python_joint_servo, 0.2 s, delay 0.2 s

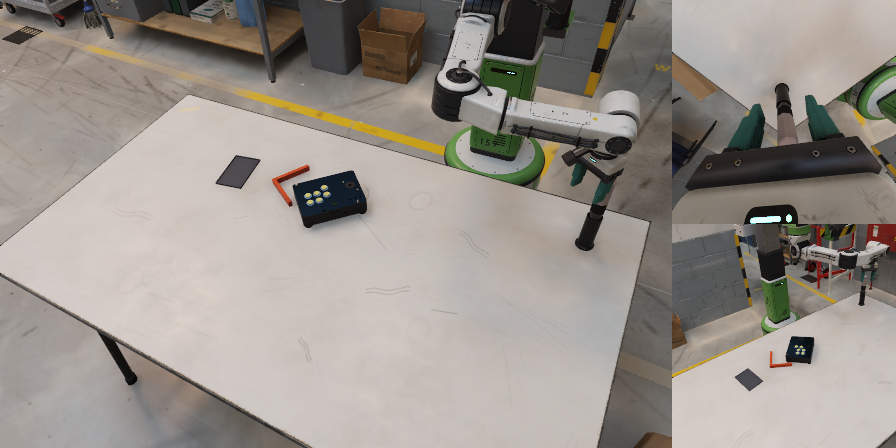R joints -3 89 -95 97 -89 87 132, 606 367 997, -5 -3 -100, -54 -84 5, 58. Torso joints 453. Base. Camera 1655 349 1897, -57 -39 -73, -48 87 -9
arm.servo_j([-0.048, 1.553, -1.652, 1.691, -1.545, 1.516, 2.309])
arm.gripper.move(0.058)
torso.move(0.453)
base.move(0.000, 0.000, 0.000)

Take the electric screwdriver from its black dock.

arm.servo_j([-0.166, 1.580, -1.597, 1.726, -1.557, 1.545, 2.752])
torso.move(0.459)
